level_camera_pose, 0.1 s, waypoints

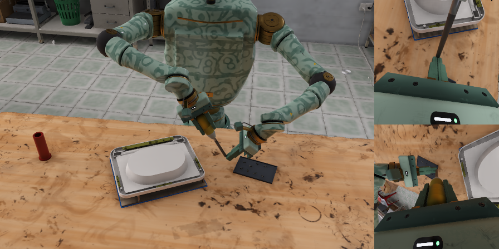R 71 735 955, 49 87 -7, -86 48 -16, 33. L 157 858 945, -61 79 8, 12 0 99, 0. Base. Camera 937, 0 60 80, 100 0 0
R518684489549587493414548484033 L539714486439579508512500599000 B500500500

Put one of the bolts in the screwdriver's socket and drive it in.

R518684489549587494414548484000 L539714486439579508513500599000 B500500501
